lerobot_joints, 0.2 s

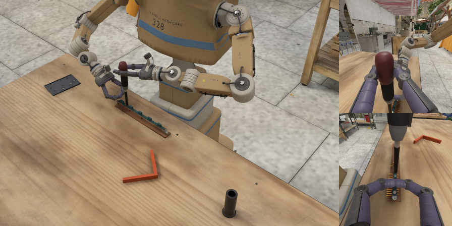R joints 30 43 -41 104 -54 5 128, 362 -97 57, 12 86 -50, 99 -14 0, 0, tips 0 -7 129, 0 4 129. L joints 58 34 -84 117 -4 -4 150, 349 -75 225, 18 -98 -8, -98 -18 1, 13, tips 0 -7 151, 0 -37 157. Torso joints 446. Base. Camera 1352 844 1178, -61 -42 -67, -56 83 -1
{"right_j1.pos": 30.1, "right_j2.pos": 43.3, "right_j3.pos": -41.2, "right_j4.pos": 104.5, "right_j5.pos": -54.3, "right_j6.pos": 5.0, "right_j7.pos": 128.3, "right_grip.pos": 0, "right_thumb_x.pos": 0.0, "right_thumb_y.pos": -6.6, "right_thumb_z.pos": 129.1, "right_index_x.pos": 0.0, "right_index_y.pos": 3.7, "right_index_z.pos": 129.5, "left_j1.pos": 58.4, "left_j2.pos": 33.8, "left_j3.pos": -84.0, "left_j4.pos": 117.1, "left_j5.pos": -3.6, "left_j6.pos": -4.2, "left_j7.pos": 150.1, "left_grip.pos": 10, "left_thumb_x.pos": 0.0, "left_thumb_y.pos": -7.3, "left_thumb_z.pos": 150.5, "left_index_x.pos": 0.0, "left_index_y.pos": -37.1, "left_index_z.pos": 156.9, "t1.pos": 445.9, "forward.pos": 0.0, "left.pos": 0.0, "turn_left.pos": 0.0}

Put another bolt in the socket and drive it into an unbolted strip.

{"right_j1.pos": 30.1, "right_j2.pos": 43.4, "right_j3.pos": -41.2, "right_j4.pos": 104.5, "right_j5.pos": -54.3, "right_j6.pos": 5.0, "right_j7.pos": 128.4, "right_grip.pos": 0, "right_thumb_x.pos": 0.0, "right_thumb_y.pos": -5.3, "right_thumb_z.pos": 128.5, "right_index_x.pos": 0.0, "right_index_y.pos": 0.4, "right_index_z.pos": 126.8, "left_j1.pos": 62.9, "left_j2.pos": 33.2, "left_j3.pos": -83.8, "left_j4.pos": 109.6, "left_j5.pos": -9.5, "left_j6.pos": 10.9, "left_j7.pos": 152.8, "left_grip.pos": 0, "left_thumb_x.pos": 5.0, "left_thumb_y.pos": -56.3, "left_thumb_z.pos": 110.5, "left_index_x.pos": -5.0, "left_index_y.pos": 25.2, "left_index_z.pos": 139.9, "t1.pos": 445.8, "forward.pos": 0.0, "left.pos": 0.0, "turn_left.pos": 0.0}
